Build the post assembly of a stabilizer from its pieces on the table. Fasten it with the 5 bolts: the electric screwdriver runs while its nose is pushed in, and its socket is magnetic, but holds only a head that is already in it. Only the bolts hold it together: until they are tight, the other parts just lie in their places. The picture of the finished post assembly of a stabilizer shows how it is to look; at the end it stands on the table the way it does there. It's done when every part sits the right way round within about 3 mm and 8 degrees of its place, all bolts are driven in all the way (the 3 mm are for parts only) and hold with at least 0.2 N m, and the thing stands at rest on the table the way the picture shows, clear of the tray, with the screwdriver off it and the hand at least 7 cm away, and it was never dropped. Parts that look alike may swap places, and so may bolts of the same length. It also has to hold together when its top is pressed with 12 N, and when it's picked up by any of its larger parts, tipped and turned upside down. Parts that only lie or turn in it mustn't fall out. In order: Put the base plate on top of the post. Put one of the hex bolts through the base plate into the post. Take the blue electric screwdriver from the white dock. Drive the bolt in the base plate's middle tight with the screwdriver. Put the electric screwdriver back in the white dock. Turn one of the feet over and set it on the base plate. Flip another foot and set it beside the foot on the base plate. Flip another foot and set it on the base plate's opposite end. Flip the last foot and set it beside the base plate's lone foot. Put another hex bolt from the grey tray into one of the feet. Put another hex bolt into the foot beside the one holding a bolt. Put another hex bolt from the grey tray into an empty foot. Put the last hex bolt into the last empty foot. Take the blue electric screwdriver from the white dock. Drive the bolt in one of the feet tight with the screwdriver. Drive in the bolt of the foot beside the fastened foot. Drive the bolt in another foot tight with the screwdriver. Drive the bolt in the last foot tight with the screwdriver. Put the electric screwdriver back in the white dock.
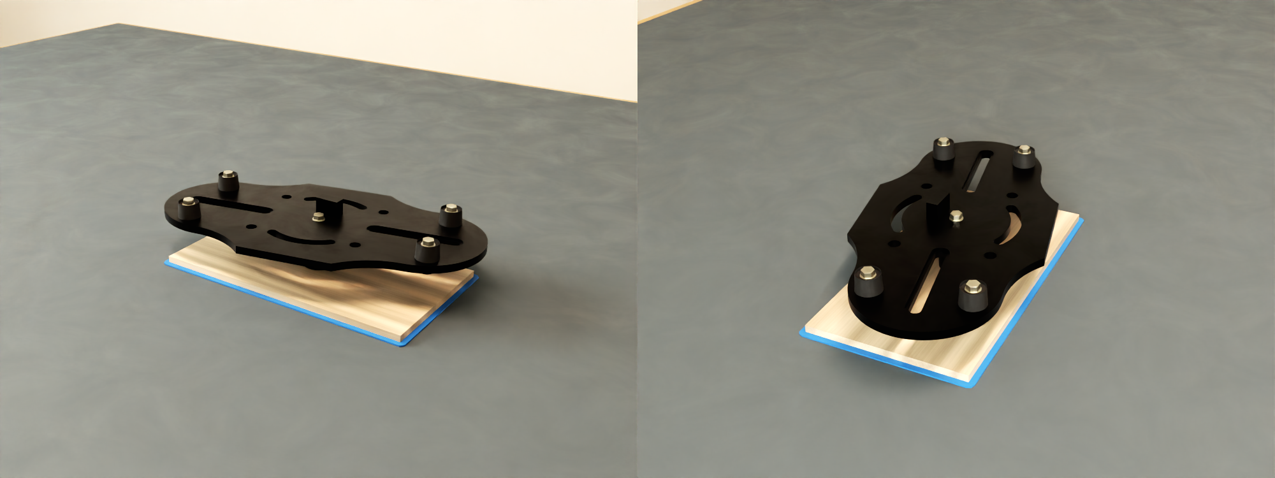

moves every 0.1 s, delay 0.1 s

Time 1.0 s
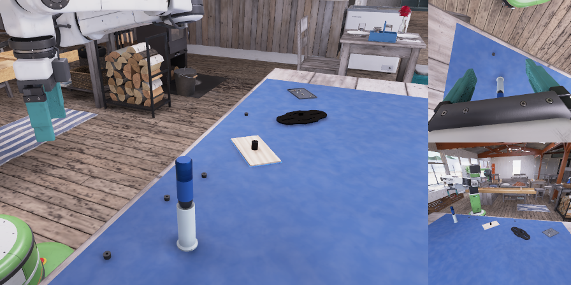C527 R426567393500600500479500598094e482517453

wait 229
B501501499
B503505497
B505510495
B508515492
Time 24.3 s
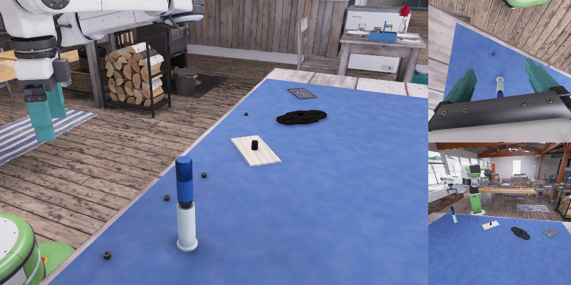C527 R426567394500600500480500598094e482517454

B511520489
B514525487
B516530485
B519534482
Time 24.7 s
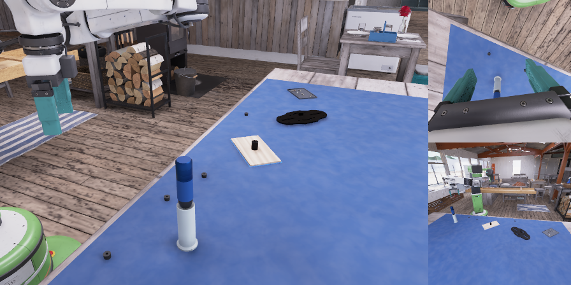C527 R427567400500600500483500599094e485517458

B522538479
B524542477
B526546476
B528549474
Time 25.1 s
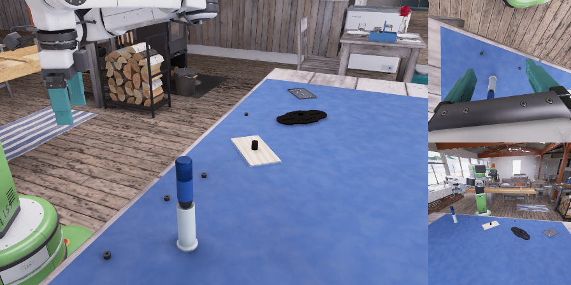C527 R429567412500600500490500599094e491517465

B530552472
B531555471
B533558469
B535560468
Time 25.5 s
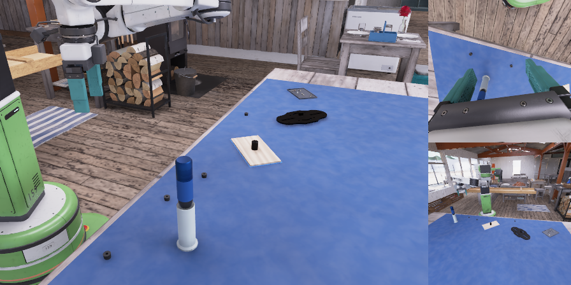C527 R433567428500600500498500600094e499517475

B535561468
B536562467
B536562466
B537563466
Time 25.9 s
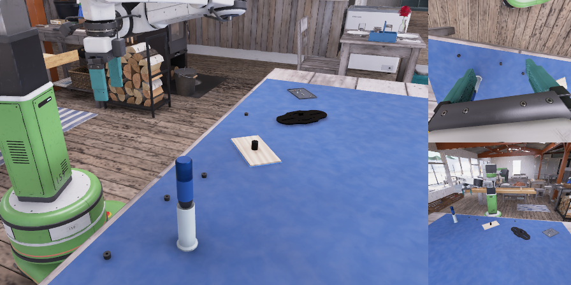C527 R440567445500600500509500600094e510517486

B537563466
B536563466
B536562467
B535561468
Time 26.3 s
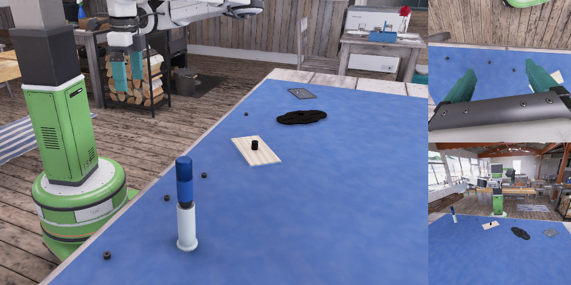C527 R448567463500600500519500598094e522517495

B534559468
B533557469
B532555471
B530552472
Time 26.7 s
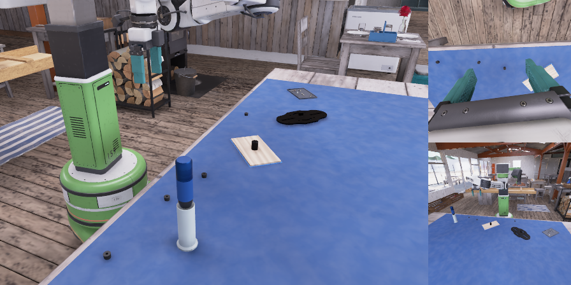C527 R458567478500600500528500596094e534517503

B528549474
B526546476
B523542478
B521538480
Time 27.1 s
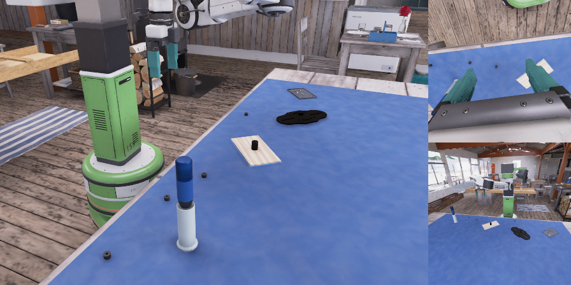C527 R467567489499600500536500593094e545517509

B519534482
B517529484
B514524487
B511520489
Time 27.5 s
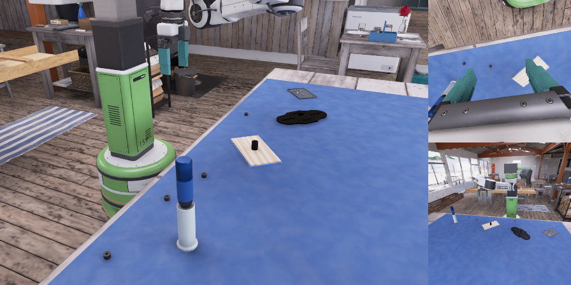C527 R474567497499600500541500591094e554517513

B508515492
B505510495
hold
hold
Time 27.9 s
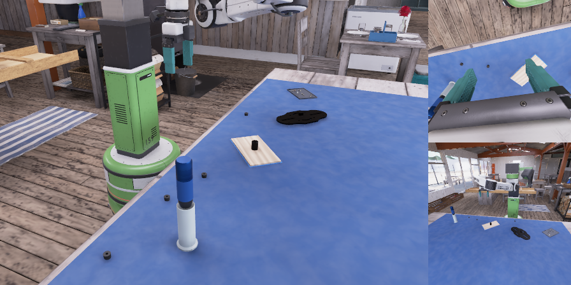C527 R475567500499600500543500590094e557517514

hold
hold
hold
hold
hold
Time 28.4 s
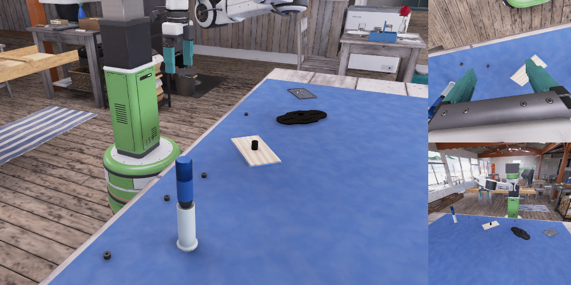C527 R475567500500600500543500591094e557517514

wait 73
R500499500
R500493500
R500485500e500485500
R500477500e500476500
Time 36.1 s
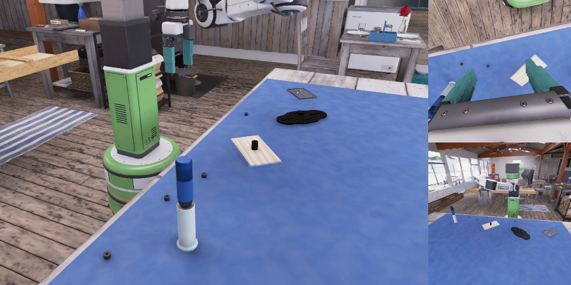C527 R475566499499600500543500591094e557516514

R500473500e500471499
R500472500e500471499
R500474500e500473498
R500479500e501479498
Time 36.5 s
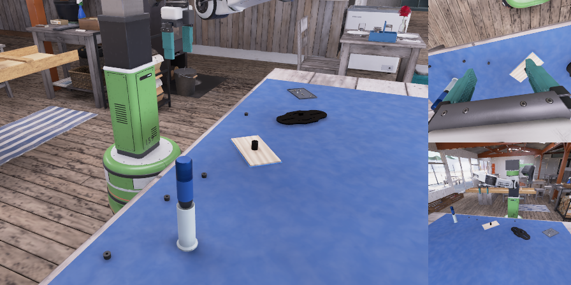C527 R475556499500600500542500591094e556505515

R500488500
hold
hold
hold
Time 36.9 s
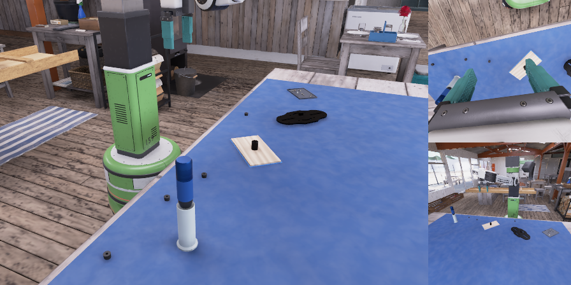C527 R476550499499600500543500591094e557500514

hold
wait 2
R500499500500500501460
R503500497499500503460
R507501493498501506460
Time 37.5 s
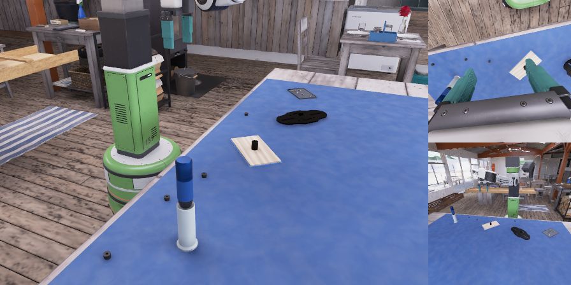C527 R476550499499600500542501591094e557500515

R512501488496501510500
R517502482494501513500
R524502477492500516460
R531501473490500518460
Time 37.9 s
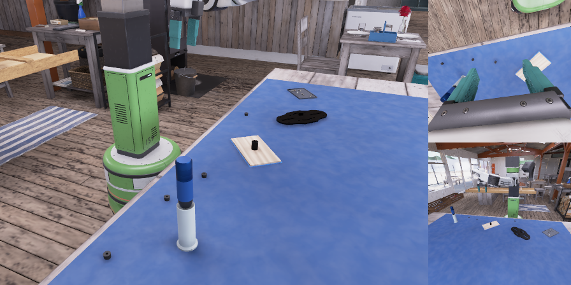C527 R480551494486599494543511590079e566507521

R537499470486499520468
R542498469484498521500e534552555
R546496470482496520500
R549493472481495518500
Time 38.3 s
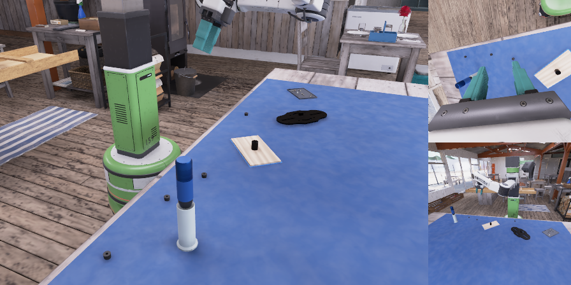C527 R495551482459588477535538585043e582527541

R550492475479494516500
R552490477478493514500e500551548
R554487478477492513500
R554484478477492513500
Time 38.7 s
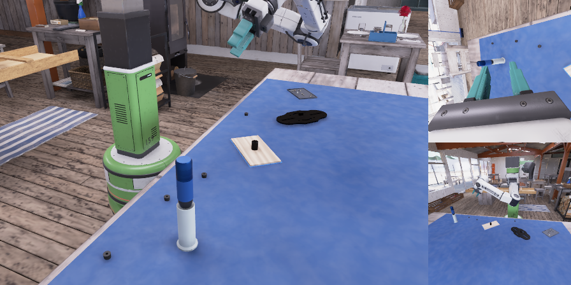C527 R516547471443565450515568571038e586550562

R553484478476491512500
R553484480475490512500e479545517
R554484481474489511500
R556484481474487511500
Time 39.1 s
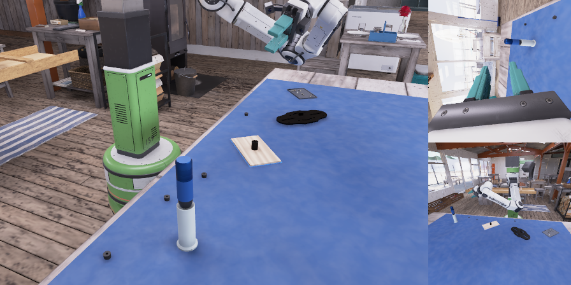C527 R539540462442533425494589544038e579570573

R555486481475486511500
R555489481477484511500e470531492
R556490481479482511500
R557491483481480511500
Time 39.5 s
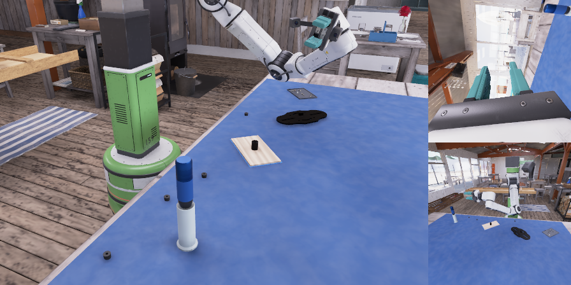C527 R563535455457495410474596507038e567585572

R559495484483478511500
R560498485486476511500
R560501487488476512500
R559503491491475513500e483507481
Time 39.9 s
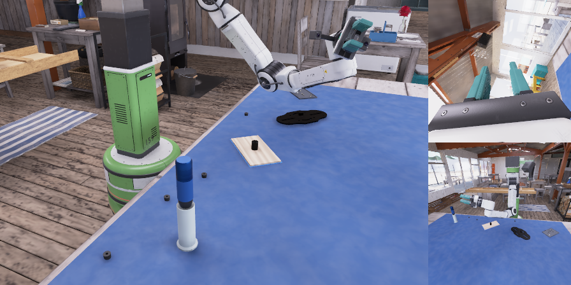C527 R591533448493466406462588471038e555593562

R557503495493475514500
R554501499494476514500
R550500501495477514500
R547500505496478514500
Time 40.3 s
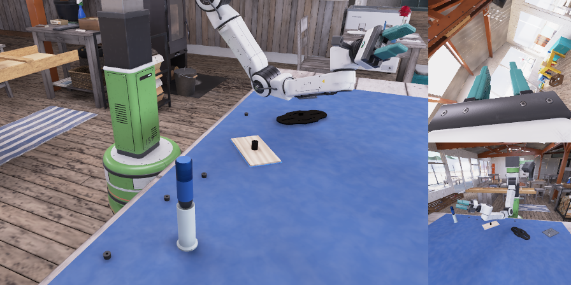C527 R613535446528460413460578452038e551594557

R542498509496479514500
R537497513495480514500
R532494517495482514500e494494483
R530491521494482515500
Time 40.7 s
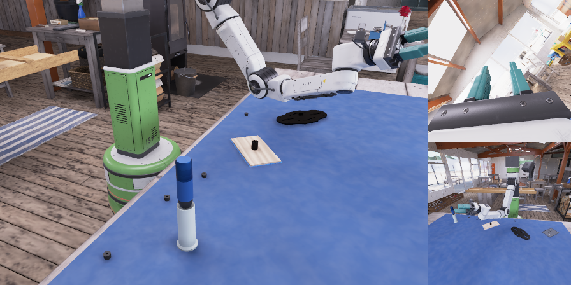C527 R632536451560465428462567436038e546593548

R528488527493482515500
R525487532492481516500
R525488540490481517500
R522490545488480518500
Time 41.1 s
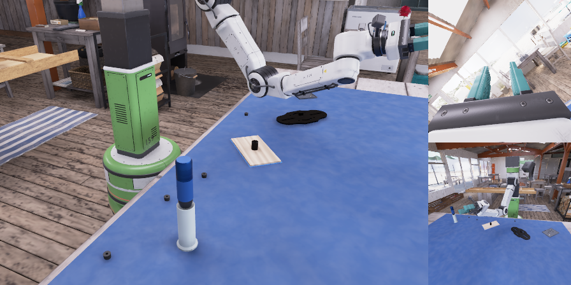C527 R644534462583475449468553422038e546590543

R518493551486479519500
R512495554485479519500
R509498557484479519500
R505501558482479519500
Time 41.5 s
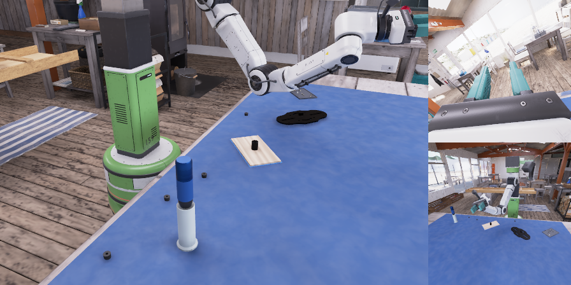C527 R652532483597493479482531407038e546587539

R500506558482479518500
R495509557482479518500e503491491
R490512555481479518500
R486515555480479518500
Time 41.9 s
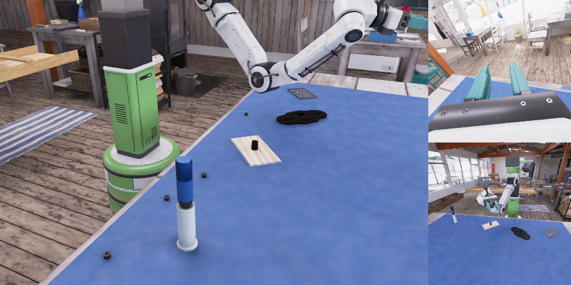C527 R653536510597522510509502400038e547583534

R480519553481479517500
R476523551481478517500
R472526547481478517500
R470528543481479517500e501497497
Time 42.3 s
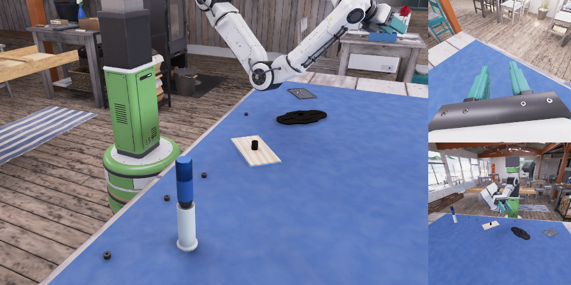C527 R646544529585546526536484408038e546582532

R467531539482479517500e498497495
R466533537482478517500e491493486
R463533533482478516500e486488477
R462534530482478516500e485485474
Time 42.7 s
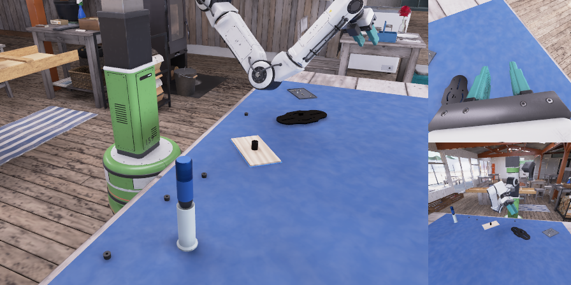C527 R632558546562572532566475429038e545580529

R461536529483478516500e486482474
R461537528484478516500e488478475
R461538527484478515500e492474476
R464538526484477514500e497471478
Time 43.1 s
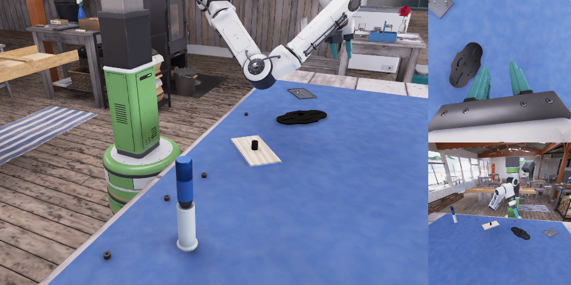C527 R615575560530592525591481463038e538571517

R467540526485477513500e503468481
R471540526486477511500e510465485
R475536525488478509500e516463489
R479531523490480507500e519467494
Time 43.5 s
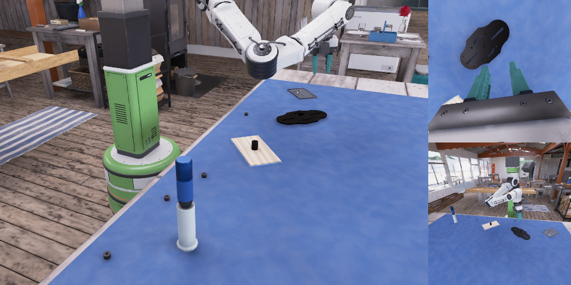C527 R603590570510599512599491492038e539562512

R484526519493483505500
R489520515495487503500
R492513511497491502500
R495508507498494501500
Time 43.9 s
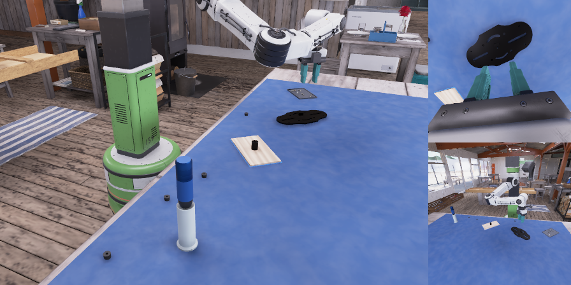C527 R596602578500600501599499517038e546554512

hold
R499501501
hold
hold
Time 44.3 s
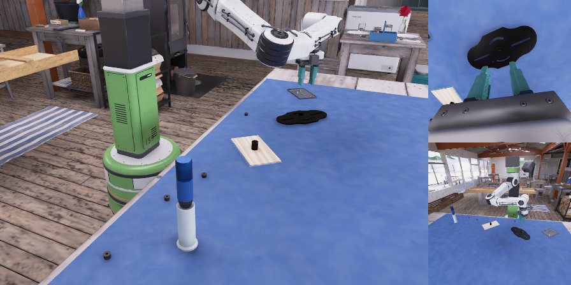C527 R595604580499600500597501522038e548554513

hold
R500501500
R500507500
R500515500e500515499
R500522500e501525499
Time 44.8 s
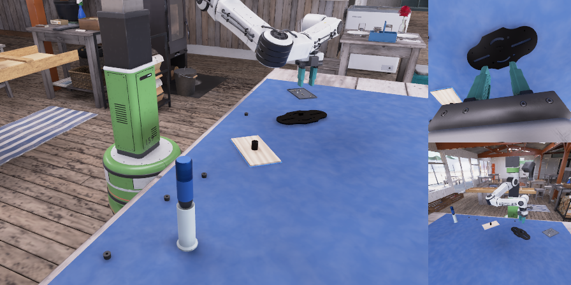C527 R595606580499600500597501522038e548555513

R500526500e502529498
R500524500e502527498
R500521500e503523498
R500513500e503515498
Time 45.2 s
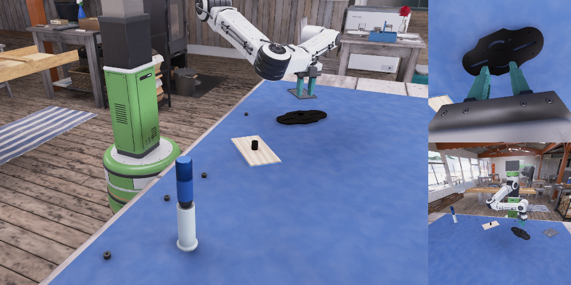C527 R595617580499600500597501522038e547565513

hold
hold
hold
hold
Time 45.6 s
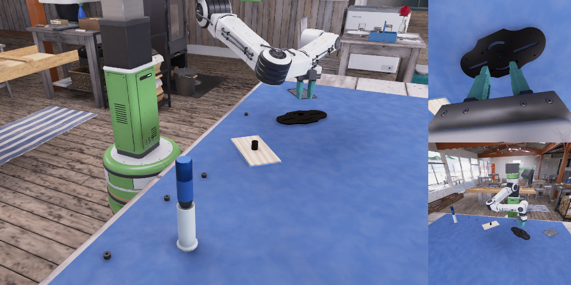C527 R595619580499600500597501522038e548569513

hold
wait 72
R500501500
R500504501
R500508502
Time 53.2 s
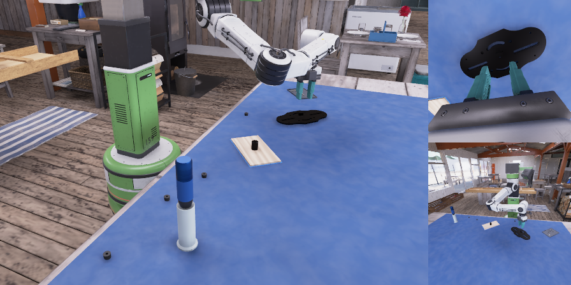C527 R595619580499600500597501522038e548569513

R499513503
R499518504500501499500
R499523503
R498524503
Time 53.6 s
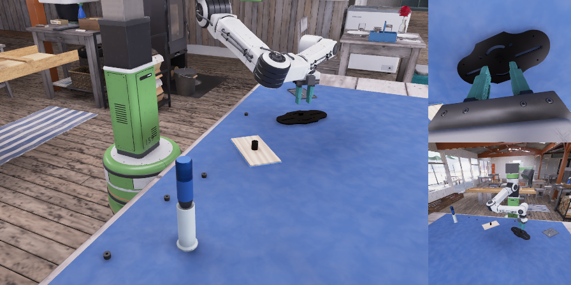C527 R594627581500600500598500521038e547573514

R499523502
R500520501
R500516500e496510503
R500511500
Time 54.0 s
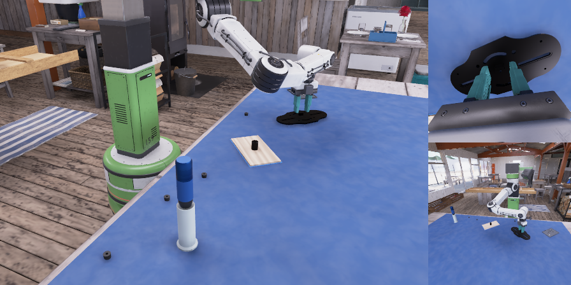C527 R594635582500600500598500521038e546576515

R500507501
R500504500
R500502500
R500501500
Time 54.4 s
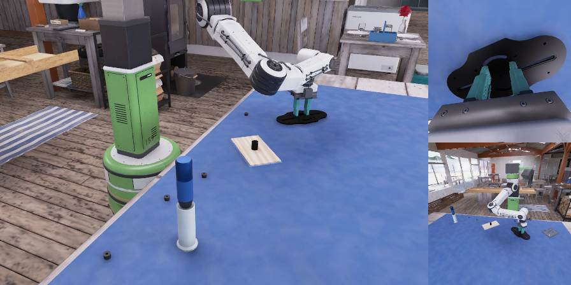C527 R594638582500600500598500521038e545578516

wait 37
R500500500500500500462
hold
hold
hold
hold
